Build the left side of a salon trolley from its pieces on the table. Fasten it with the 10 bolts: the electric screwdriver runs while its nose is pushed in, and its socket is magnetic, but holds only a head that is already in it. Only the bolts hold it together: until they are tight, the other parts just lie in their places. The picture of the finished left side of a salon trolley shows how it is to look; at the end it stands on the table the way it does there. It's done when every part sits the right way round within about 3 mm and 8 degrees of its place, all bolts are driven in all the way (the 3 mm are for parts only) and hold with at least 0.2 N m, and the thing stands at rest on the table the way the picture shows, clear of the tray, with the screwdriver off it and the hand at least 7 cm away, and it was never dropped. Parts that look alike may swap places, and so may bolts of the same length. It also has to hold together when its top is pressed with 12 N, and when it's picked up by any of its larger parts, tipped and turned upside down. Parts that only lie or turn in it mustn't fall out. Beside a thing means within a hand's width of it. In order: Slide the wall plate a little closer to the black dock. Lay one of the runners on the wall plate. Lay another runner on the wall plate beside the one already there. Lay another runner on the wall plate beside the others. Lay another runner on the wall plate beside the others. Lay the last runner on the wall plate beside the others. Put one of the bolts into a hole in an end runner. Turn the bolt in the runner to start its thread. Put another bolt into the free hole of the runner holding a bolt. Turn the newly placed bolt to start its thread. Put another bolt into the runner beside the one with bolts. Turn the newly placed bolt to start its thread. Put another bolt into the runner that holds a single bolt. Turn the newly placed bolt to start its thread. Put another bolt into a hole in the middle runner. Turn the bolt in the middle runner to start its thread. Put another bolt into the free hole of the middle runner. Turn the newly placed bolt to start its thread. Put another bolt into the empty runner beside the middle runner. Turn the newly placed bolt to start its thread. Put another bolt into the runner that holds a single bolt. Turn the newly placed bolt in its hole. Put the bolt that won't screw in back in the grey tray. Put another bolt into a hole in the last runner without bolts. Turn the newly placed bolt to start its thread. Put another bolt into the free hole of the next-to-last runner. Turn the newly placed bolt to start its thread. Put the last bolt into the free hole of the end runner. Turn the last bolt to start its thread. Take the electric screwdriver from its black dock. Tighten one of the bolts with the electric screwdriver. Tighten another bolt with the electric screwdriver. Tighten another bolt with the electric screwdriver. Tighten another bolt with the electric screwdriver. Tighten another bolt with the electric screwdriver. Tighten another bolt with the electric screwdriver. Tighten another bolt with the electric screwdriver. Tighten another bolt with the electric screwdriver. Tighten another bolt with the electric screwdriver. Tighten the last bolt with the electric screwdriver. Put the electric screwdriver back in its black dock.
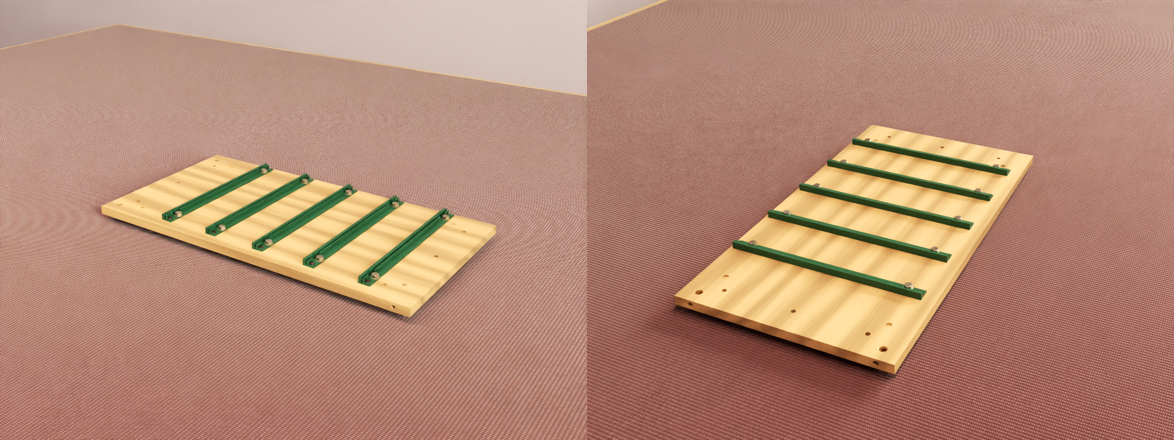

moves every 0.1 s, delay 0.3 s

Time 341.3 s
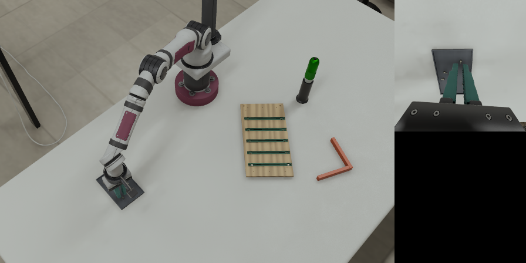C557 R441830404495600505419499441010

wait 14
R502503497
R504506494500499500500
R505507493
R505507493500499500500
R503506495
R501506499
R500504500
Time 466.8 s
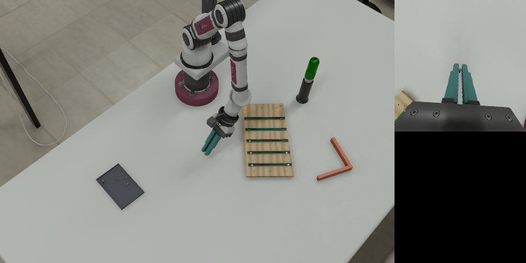C557 R514824443458584465436500577006

R552499509491481506500
R552500509491480505500
R551501509490480505500
R551501509490480504500
R552502509489480503500
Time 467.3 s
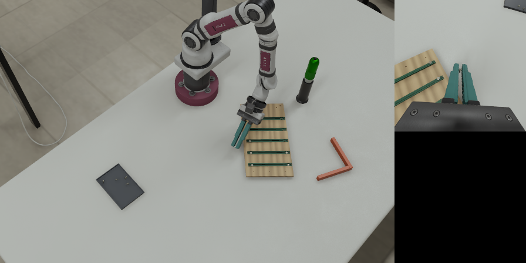C557 R541824448464571439414499550006

R552502510489480502500
R549502511489481501500
R544503512490482501500
R536504510492485500500
R525507507495490500500
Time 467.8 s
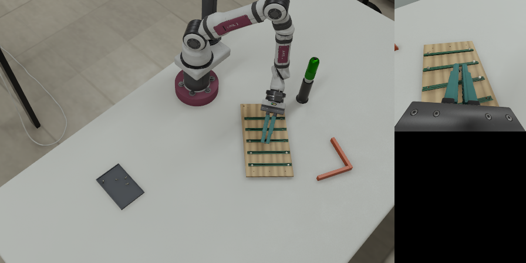C557 R567825453485555418402499518006

R515508504497494500500
R507506502
R503503501
R501501500500499500500
hold
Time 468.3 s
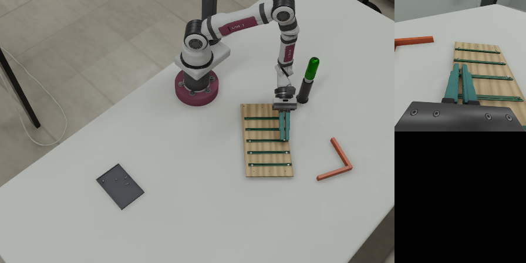C557 R581827457501545411400499499006

hold
hold
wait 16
R500500500499500500500
R500501501497500500500
R500501501497500500500
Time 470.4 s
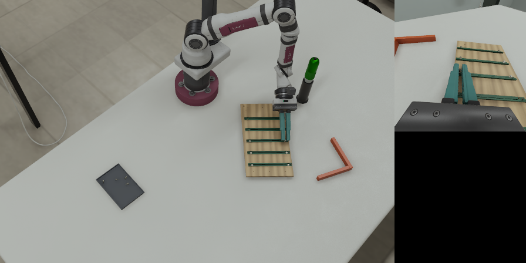C557 R581828457502545411400499498006

R500501500
R500501499
R500502500
hold
hold
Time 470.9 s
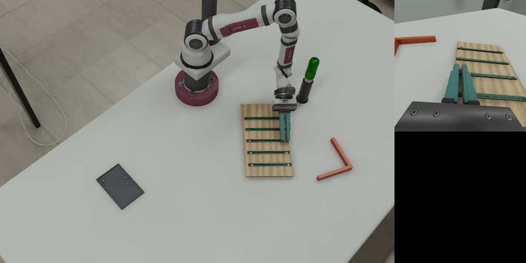C557 R581828457502542409400499498006

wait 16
R500502500
hold
R500502500
R500502499
hold
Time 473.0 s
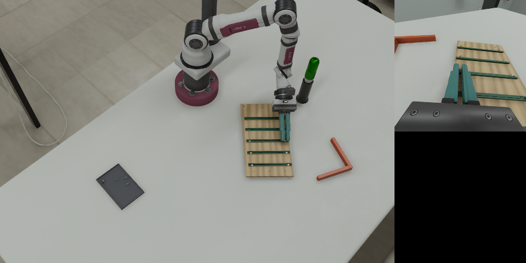C557 R581829457501542409400499498006

R501502499
hold
R500502500
R499502500
hold
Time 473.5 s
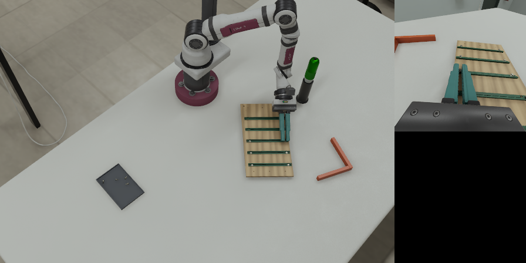C557 R581829457501542409400499498006

R499502499
R499502498501501500500
R500502498
R500502499
hold
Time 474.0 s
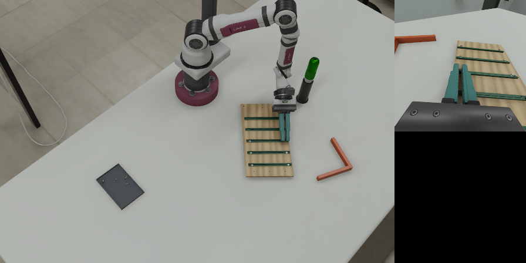C557 R581829457502542409400500498006

hold
hold
hold
hold
hold
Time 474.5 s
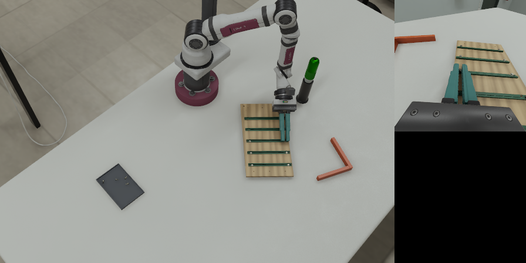C557 R581829457501542409400500499006

hold
hold
hold
hold
hold
